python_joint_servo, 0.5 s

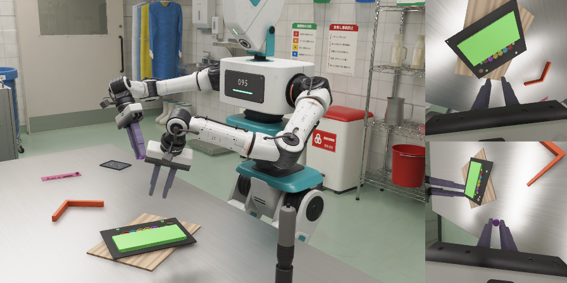R joints 68 53 -62 100 101 -81 44, 470 -156 929, 0 52 -85, 0 -85 -52, 20. L joints 65 26 -55 78 80 -89 100, 545 73 882, 1 -42 -91, 82 -51 24, 29. Torso joints 332. Base. Camera 1228 1176 1400, -60 -75 -27, -78 62 1
right.servo_j([1.185, 0.917, -1.074, 1.748, 1.764, -1.406, 0.760])
right.gripper.move(0.020)
left.servo_j([1.128, 0.448, -0.965, 1.368, 1.392, -1.548, 1.738])
left.gripper.move(0.029)
torso.move(0.332)
base.move(0.000, 0.000, 0.000)

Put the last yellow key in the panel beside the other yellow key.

right.servo_j([0.855, 0.994, -0.843, 1.844, 2.189, -1.065, 0.504])
right.gripper.move(0.014)
left.servo_j([0.863, 0.645, -0.695, 1.630, 1.702, -1.371, 1.273])
